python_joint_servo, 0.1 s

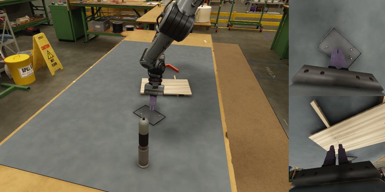R joints 19 29 -63 65 -40 -11 2, 337 -109 78, 1 49 -87, -100 1 0, 14. L joints 23 22 -80 64 -46 -59 25, 272 213 43, -1 35 -94, 100 4 1, 2. Torso joints 709. Base. Camera 94 991 626, 23 -81 -54, -96 -28 1
right.servo_j([0.331, 0.498, -1.097, 1.142, -0.690, -0.197, 0.030])
right.gripper.move(0.014)
left.servo_j([0.402, 0.388, -1.399, 1.113, -0.806, -1.030, 0.436])
left.gripper.move(0.002)
torso.move(0.709)
base.move(0.000, 0.000, 0.000)

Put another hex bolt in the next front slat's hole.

right.servo_j([0.331, 0.496, -1.098, 1.142, -0.689, -0.198, 0.030])
left.servo_j([0.401, 0.387, -1.396, 1.116, -0.810, -1.033, 0.438])
left.gripper.move(0.000)
